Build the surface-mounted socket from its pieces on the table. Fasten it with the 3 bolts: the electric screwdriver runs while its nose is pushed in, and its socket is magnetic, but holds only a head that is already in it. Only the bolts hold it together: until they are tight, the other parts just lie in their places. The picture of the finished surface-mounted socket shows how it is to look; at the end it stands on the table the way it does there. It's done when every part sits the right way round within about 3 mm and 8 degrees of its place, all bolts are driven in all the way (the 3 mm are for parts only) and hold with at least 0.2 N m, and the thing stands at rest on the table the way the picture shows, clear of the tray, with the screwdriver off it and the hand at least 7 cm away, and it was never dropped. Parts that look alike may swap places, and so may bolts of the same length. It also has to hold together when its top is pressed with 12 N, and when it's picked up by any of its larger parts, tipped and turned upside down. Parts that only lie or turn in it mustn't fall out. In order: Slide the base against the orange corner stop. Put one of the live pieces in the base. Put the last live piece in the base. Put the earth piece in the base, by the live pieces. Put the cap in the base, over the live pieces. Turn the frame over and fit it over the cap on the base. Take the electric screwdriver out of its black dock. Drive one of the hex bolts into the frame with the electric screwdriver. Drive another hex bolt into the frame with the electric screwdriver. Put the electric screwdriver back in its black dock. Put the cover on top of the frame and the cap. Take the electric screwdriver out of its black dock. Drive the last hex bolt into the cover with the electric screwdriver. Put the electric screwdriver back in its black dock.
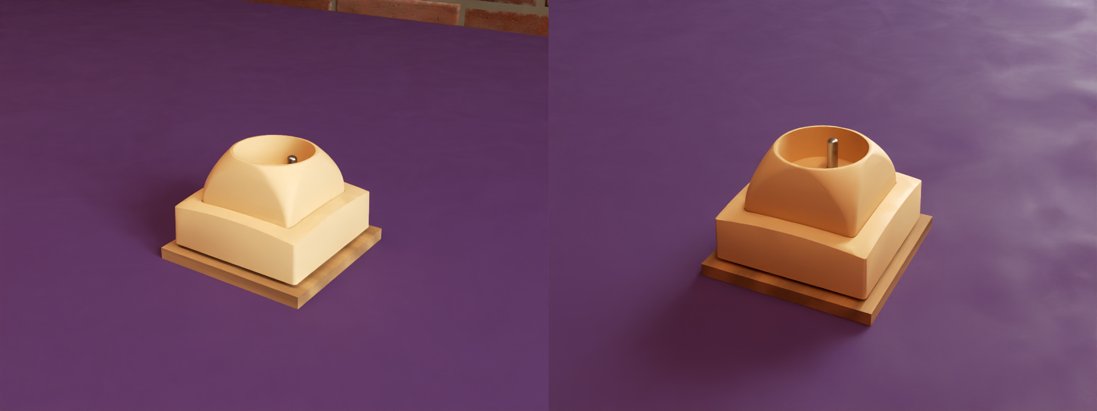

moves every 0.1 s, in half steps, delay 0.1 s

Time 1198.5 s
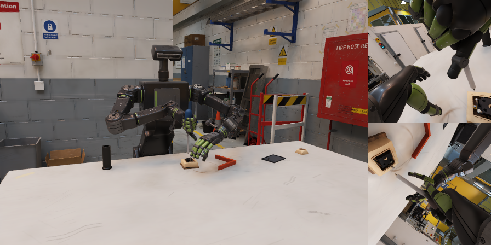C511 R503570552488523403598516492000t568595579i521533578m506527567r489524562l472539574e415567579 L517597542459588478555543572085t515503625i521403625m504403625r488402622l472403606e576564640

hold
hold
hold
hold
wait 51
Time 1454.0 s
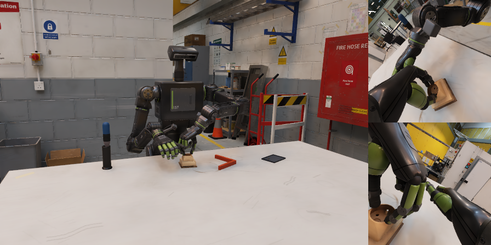C511 R488605551534586463527454416000t565596580i523581605m505584611r486579606l469568591e427614642 L505601572501600500597499525025t515473624i524434626m507432626r491460566l479461560e580550630

L501502502500508500500m500500501
L501502502500510500500
L501502504502512499500m499500500
L501502504502514499500m499500500
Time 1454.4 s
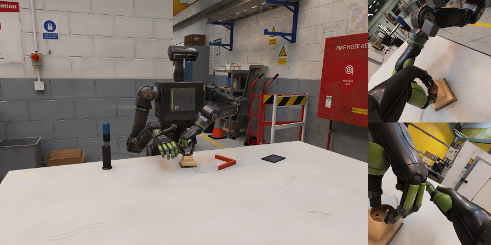C511 R488605551534586463527454416000t565596580i523581605m505584611r486579606l469568591e427614642 L505601572501600500598499519024t515473625i524434626m506433626r491460566l479461560e578551629

Lm500500499
Lm501500500
L503500503500496500500
L503500503500490500500
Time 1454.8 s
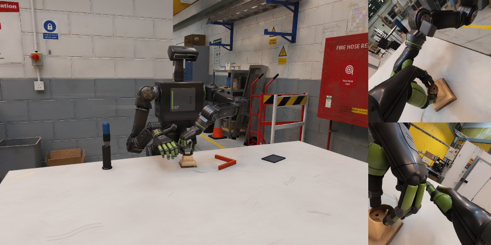C511 R488605551534586463527454416000t565596580i523581605m505584611r486579606l469568591e427614642 L505602572501600500599499516024t515472625i524434626m506434625r491460566l479461560e578551629

L503500501500488500500
L501500502500488500500
hold
L501500502500500500500
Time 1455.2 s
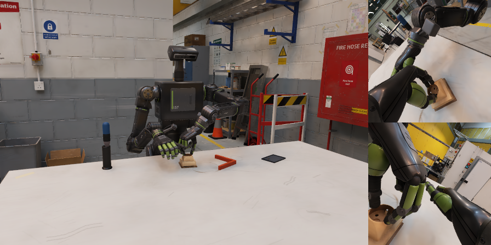C511 R488605551534586463527454416000t565596580i523581605m505584611r486579606l469568591e427614642 L505602572501600500597499523024t515473625i524434626m507433625r491460566l479461560e579550630

L501500502500506500500
L499500503500508500500
L499502503500506500500
hold
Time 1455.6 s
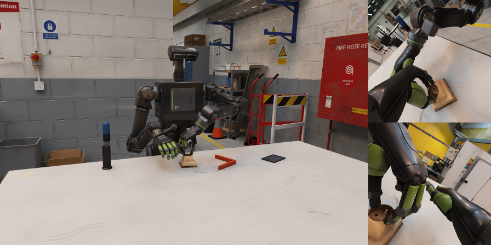C511 R488605551534586463527454416000t565596580i523581605m505584611r486579606l469568591e427614642 L505602572501600500598499519025t515473625i524434626m507434625r491460566l479461560e578551629

L501500502500498500500
Lt500499499
hold
L503502503
hold
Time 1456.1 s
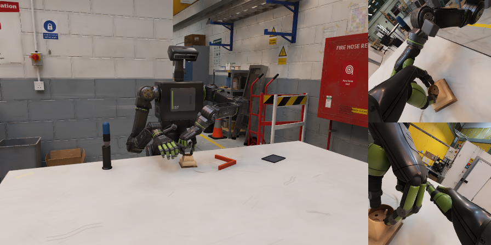C511 R488605551534586463527454416000t565596580i523581605m505584611r486579606l469568591e427614642 L505602572501600500598499520025t515473624i524434626m507433626r491460566l479461560e578551629

Le468610516
L501500502
hold
Lt500501501
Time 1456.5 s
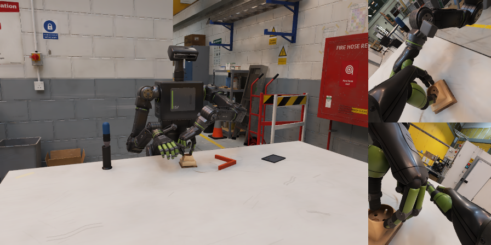C511 R488605551534587463527454416000t565596580i523581605m505584611r486579606l469568591e427614642 L505602572501600501598499520023t515472624i524434626m507433626r491460566l479461560e574565632

hold
Lm499501500
L501500502
Lm500501500
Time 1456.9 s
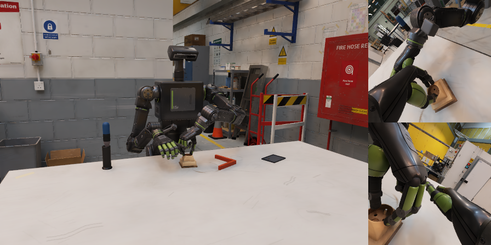C511 R488605551534586463527454416000t565596580i523581605m505584611r486579606l469568591e427614642 L505602572501600500598499520023t515471624i524434626m506433626r491460566l479461560e574565631

Lt500502500
L503500503
Lt500503500m500501499
hold
L501502502
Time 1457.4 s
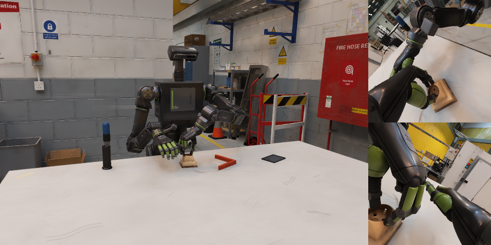C511 R488605551534586463527454416000t565596580i523581605m505584611r486579606l469568591e427614642 L505602572501600500598499520024t515472624i524434626m506434625r491460566l479461560e574565632

L501500502t500502500
L501500502
Lt500502501
hold
L501500504
Lt500503501
hold
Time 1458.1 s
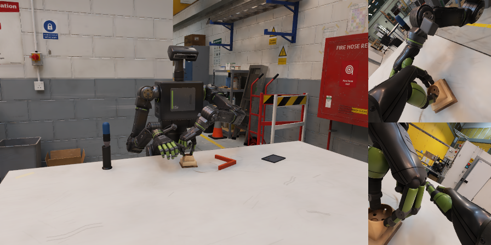C511 R488605551534586463527454416000t565596580i523581605m505584611r486579606l469568591e427614642 L505603572501600500598499520023t515471625i524434626m506434625r491460566l479461560e574565632

L503500501
hold
Lt500504500
Li499500500
hold
L501502504
Lt499504501
